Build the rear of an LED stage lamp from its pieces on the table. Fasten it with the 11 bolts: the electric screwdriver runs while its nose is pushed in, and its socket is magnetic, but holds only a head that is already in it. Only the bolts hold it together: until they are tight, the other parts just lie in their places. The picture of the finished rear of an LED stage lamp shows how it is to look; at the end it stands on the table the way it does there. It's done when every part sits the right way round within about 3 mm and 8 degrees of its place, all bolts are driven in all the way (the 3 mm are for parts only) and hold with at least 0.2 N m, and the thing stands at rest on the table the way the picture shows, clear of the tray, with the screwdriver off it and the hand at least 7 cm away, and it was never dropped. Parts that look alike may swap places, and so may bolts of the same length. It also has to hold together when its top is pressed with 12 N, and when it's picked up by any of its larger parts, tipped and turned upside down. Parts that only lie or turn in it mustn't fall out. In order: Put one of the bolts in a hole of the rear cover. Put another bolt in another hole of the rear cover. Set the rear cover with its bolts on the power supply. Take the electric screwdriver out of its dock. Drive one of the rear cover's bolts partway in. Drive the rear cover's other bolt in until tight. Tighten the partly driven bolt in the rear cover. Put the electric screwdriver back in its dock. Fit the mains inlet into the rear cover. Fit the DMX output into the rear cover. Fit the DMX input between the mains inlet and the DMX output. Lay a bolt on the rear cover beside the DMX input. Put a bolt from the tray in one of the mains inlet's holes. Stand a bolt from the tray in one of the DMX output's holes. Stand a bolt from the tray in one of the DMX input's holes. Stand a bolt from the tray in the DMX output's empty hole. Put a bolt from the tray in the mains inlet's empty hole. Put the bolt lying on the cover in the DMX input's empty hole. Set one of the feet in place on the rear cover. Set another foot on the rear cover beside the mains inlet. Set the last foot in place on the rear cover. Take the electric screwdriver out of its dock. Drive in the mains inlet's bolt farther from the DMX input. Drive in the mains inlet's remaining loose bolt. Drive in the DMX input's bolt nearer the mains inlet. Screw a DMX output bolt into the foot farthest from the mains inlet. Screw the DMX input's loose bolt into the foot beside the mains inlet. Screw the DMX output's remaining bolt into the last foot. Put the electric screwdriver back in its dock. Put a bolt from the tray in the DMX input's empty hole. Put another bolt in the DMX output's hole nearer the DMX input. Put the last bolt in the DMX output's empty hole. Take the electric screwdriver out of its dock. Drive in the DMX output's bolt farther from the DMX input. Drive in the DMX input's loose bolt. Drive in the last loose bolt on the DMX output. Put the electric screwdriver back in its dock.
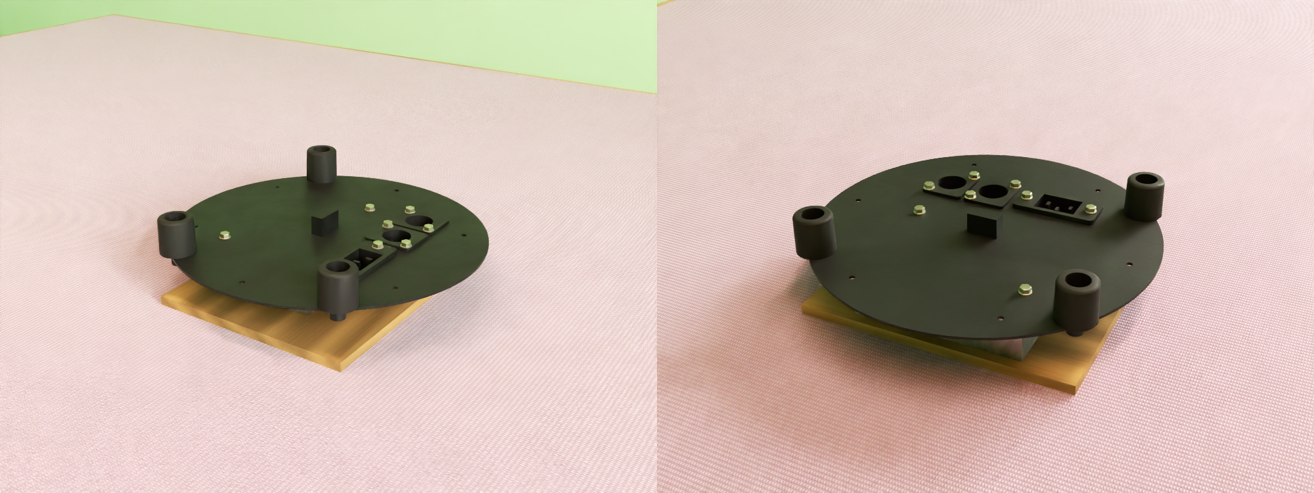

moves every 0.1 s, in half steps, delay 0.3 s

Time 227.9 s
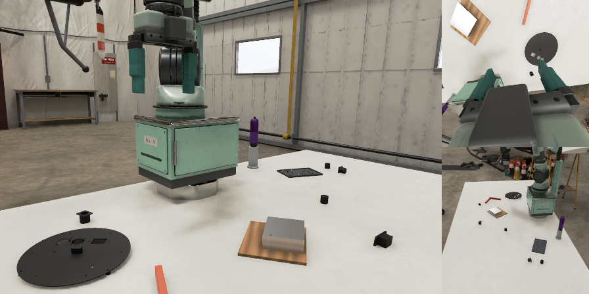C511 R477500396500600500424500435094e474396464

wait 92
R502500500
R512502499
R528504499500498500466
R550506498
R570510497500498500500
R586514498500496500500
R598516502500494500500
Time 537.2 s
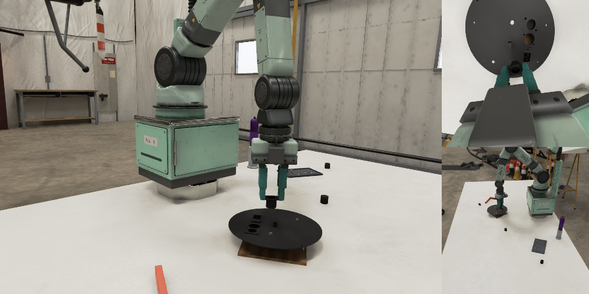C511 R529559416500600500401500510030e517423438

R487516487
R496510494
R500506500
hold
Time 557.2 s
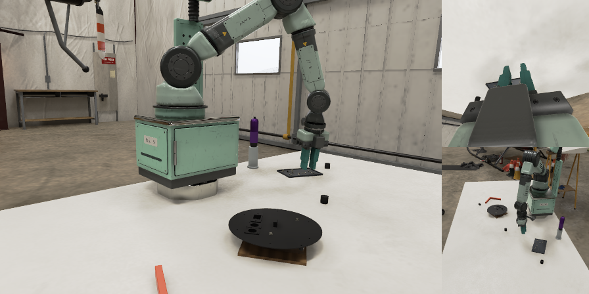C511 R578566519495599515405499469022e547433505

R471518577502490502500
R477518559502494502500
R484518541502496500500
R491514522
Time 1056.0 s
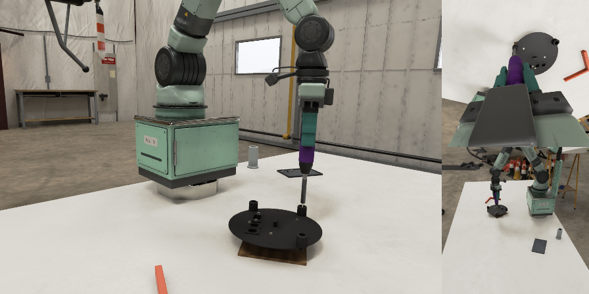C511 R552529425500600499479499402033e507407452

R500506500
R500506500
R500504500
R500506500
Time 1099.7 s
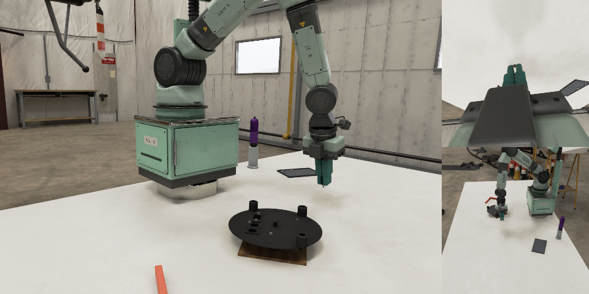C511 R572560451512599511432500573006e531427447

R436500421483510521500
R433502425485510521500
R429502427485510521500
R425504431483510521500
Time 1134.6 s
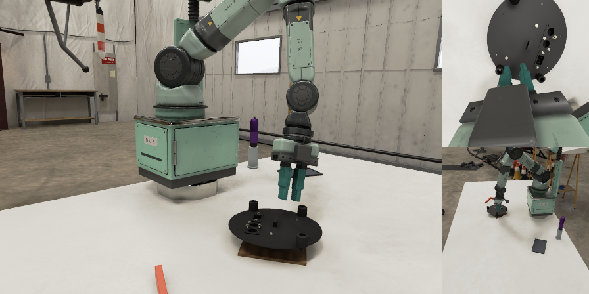C511 R545560424487596478405481474021e540427463

R546500552507470514500
R544500554507470512500e509506514
R542498554507470512500
R540498554507470512500
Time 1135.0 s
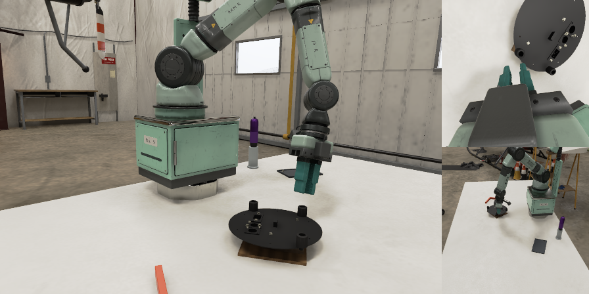C511 R556559435482596478416474452021e543428469

R539500558507470512500
R535500559507470512500
R531500559507470512500
R529500561507472512500
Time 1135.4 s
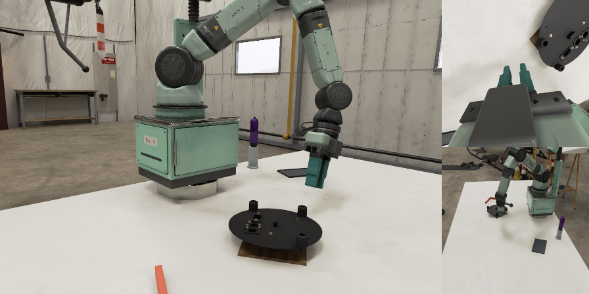C511 R565559447479595478432469434021e545429473

R527502561505472512500
R525502561505472512500
R525502563507472514500
R521502561507472514500
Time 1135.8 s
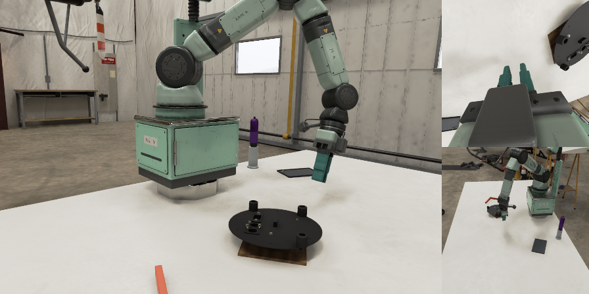C511 R571559460475594477451467419021e548432478

R519504565507470512500
R515504563505472512500
R515504565505472514500
R511504570505472514500
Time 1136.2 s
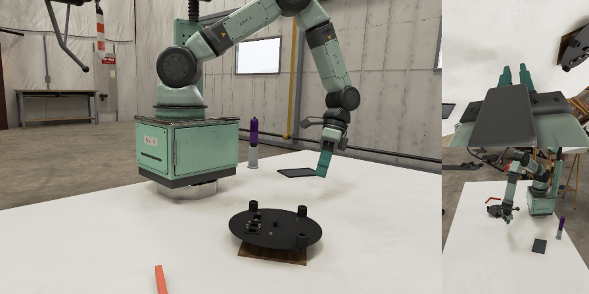C511 R576560474471592475473467410021e551436484

R509504570505472514500
R507504570505472514500
R505506572507470514500
R501506572505470514500
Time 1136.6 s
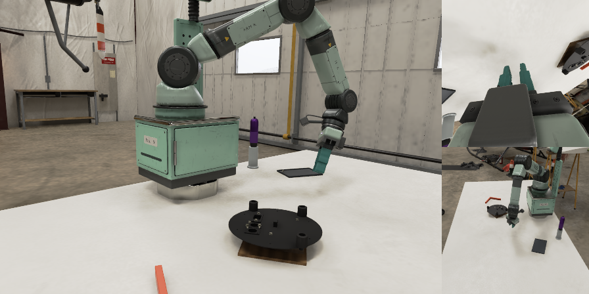C511 R579560488467590472495468405021e553440491

R497504572505470514500
R495506572505472514500
R493508576505470516500
R489508577505470516500
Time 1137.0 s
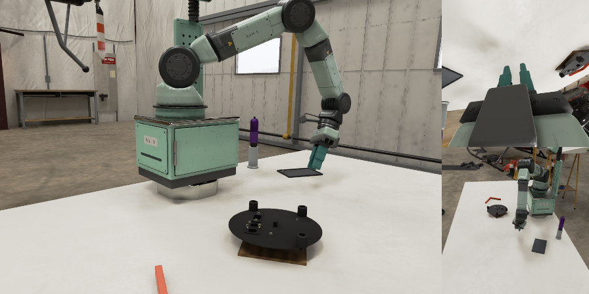C511 R579562506464587467523474406021e555445499

R485506579505470516500
R481508577505470518500
R479510577505468518500
R475510577505468518500
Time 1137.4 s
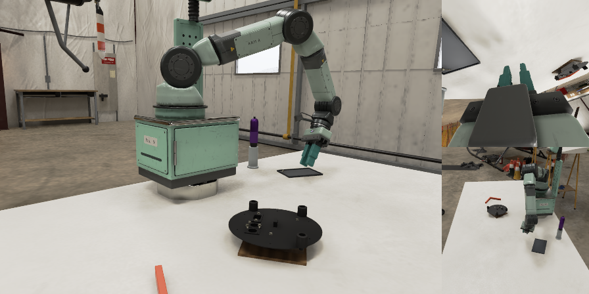C511 R576563523462584461546481413021e556452509

R471512577503470518500
R467514578503470518500
R469516571503470516500
R475518559503476514500
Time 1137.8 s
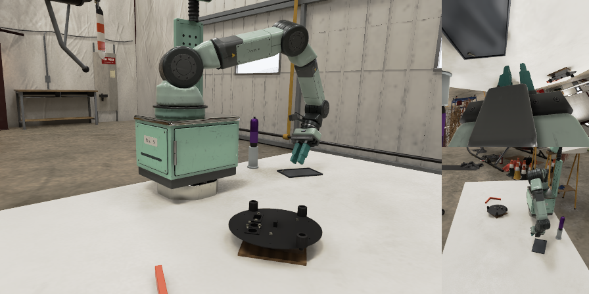C511 R572565537461580455565489424021e556460520

R478520543503482512500
R487518525502490506500
R493512512500496502500
R498506504500498500500
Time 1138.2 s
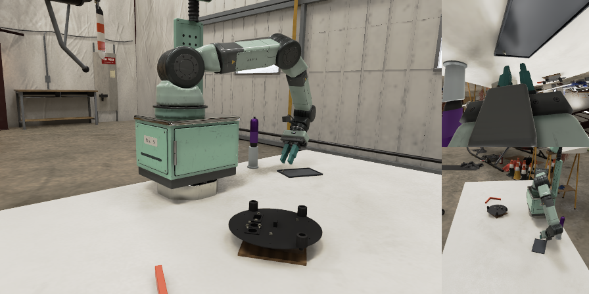C511 R566569550461577449578498437021e554469530

hold
hold
hold
hold
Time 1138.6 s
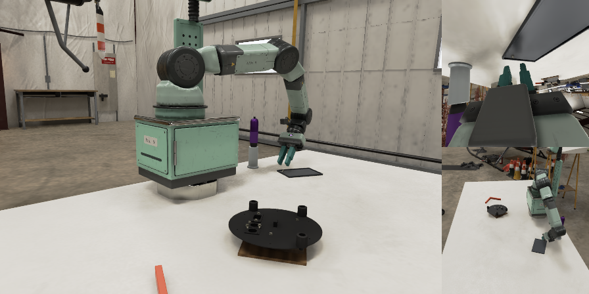C511 R565571552461577449579499439021e553470532

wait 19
R500500500500500500489
R500502500
R500504500500502500500
R500508500
R498510500500504500500
R498512500
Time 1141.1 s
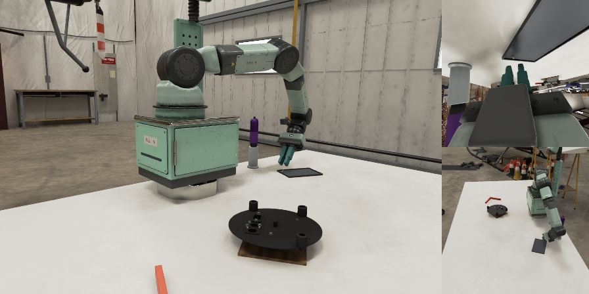C511 R565571552461577449579499439010e553471532

R498512500500504500500
R498512500500504500500
R500510500
R500510500
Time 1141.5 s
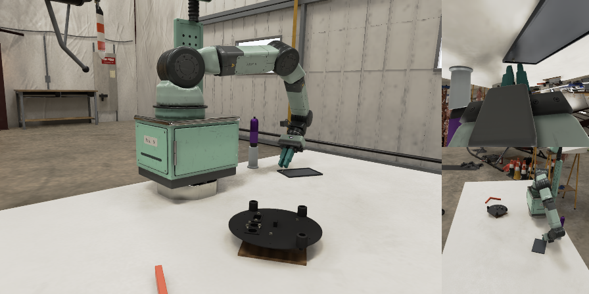C511 R565573552460577450578499437010e553473532

R500508500
R500506500
R500506500
hold
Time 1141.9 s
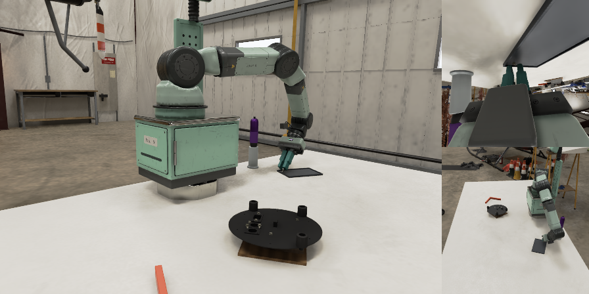C511 R565575552459577450577499436010e554474532

R500502500
R500502500
hold
R500500500
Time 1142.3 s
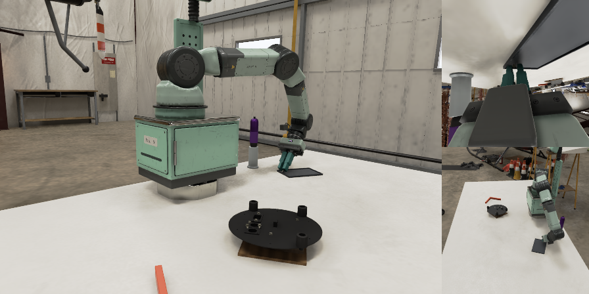C511 R565576552459577450577499436010e554475532

hold
hold
hold
hold
hold
hold
hold
R500500500500500500490
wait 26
R500496500500502502500
R500492502502504502500
R500490502504510504500
